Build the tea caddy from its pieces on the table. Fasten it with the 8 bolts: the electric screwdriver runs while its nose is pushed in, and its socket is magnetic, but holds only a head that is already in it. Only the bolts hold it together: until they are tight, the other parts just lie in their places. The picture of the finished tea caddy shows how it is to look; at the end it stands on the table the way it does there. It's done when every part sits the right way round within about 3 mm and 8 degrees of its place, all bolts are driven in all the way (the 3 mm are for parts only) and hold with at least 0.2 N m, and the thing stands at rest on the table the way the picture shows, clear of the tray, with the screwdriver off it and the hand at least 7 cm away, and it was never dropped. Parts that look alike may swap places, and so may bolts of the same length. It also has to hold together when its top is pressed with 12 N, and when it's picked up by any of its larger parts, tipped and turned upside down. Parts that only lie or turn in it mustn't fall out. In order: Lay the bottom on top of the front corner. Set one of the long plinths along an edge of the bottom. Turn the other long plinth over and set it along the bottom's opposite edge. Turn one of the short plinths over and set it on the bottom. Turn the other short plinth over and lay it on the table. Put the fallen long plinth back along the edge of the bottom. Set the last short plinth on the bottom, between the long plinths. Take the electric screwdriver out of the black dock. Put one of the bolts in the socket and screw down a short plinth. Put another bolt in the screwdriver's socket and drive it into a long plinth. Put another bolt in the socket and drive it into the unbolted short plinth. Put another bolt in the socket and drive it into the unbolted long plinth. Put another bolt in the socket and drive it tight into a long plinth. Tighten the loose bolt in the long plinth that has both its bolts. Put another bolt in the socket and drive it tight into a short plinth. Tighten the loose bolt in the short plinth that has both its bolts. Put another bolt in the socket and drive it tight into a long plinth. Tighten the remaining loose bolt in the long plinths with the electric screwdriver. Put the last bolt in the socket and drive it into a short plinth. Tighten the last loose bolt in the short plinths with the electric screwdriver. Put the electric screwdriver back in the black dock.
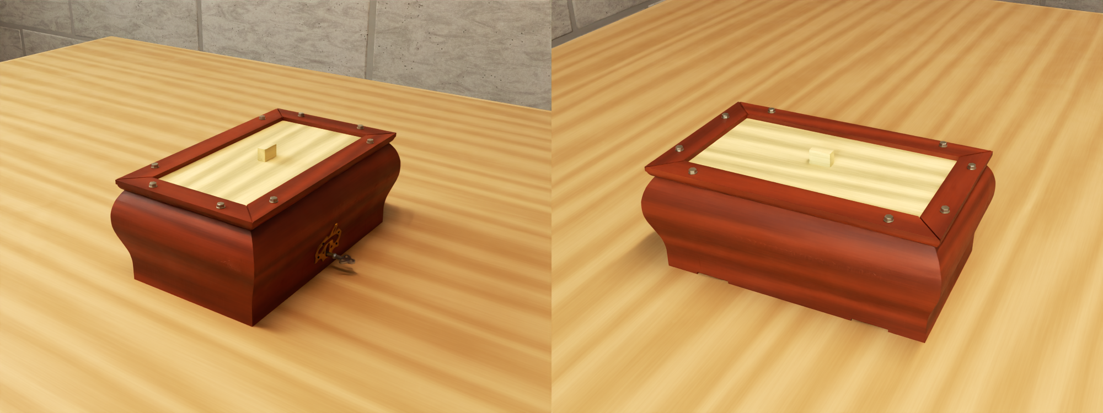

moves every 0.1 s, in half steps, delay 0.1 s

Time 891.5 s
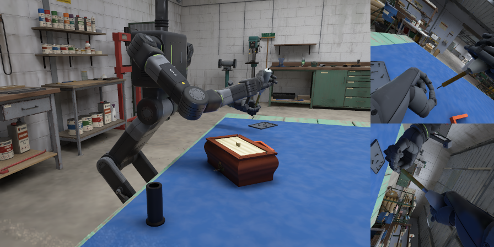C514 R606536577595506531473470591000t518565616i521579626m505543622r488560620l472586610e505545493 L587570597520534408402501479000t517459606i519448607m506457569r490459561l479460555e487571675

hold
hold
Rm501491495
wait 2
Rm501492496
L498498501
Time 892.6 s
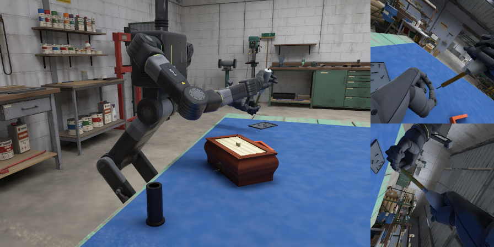C514 R606536577595506531473470591000t518565616i521579626m504543622r488560620l472586610e505545493 L586570598520534408402501479000t517459606i519448607m507457569r490459561l479460555e487571675

hold
Rm501492496
hold
hold
Rm501491495
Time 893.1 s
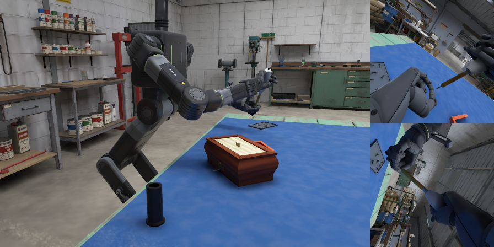C514 R606537577595506531473470591000t518565616i521579626m504543622r488560620l472586610e505545493 L586570598520534408402501479000t517459606i519448607m507457569r490459561l479460556e487571675

hold
hold
Rm501492496
hold
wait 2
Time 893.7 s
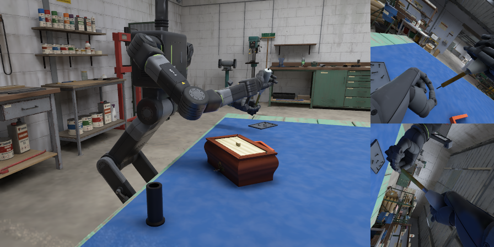C514 R606537577595506531473470591000t518565616i521579626m504543622r488560620l472586610e505545493 L586570598520534408402501479000t517459606i519448607m507457569r490459561l479460556e487571675

Rm501491495
hold
Rm501491496
Rm501492496
hold
Rm501491495
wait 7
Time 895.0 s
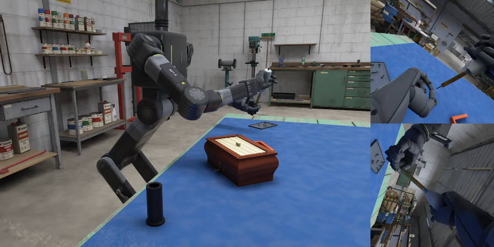C514 R606537577595506531473470591000t518565616i521579626m504543622r488560620l472586610e505545493 L586570598520534408402501479000t517459606i519448607m507457569r490459561l479460556e487571675

hold
Rt502523484
hold
hold
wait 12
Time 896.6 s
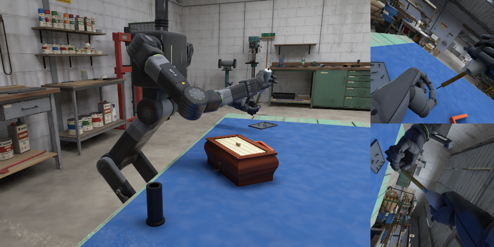C514 R606537577595506531473470591000t518565616i521579626m504543622r488560620l472586610e505545493 L586570598520534408402501479000t517459606i519448607m507457569r490459561l479460556e487571675

R497494497
R495488493
R491478482
R485470465499500503500
R479468444 L501492502504504500500m500500501r500500501
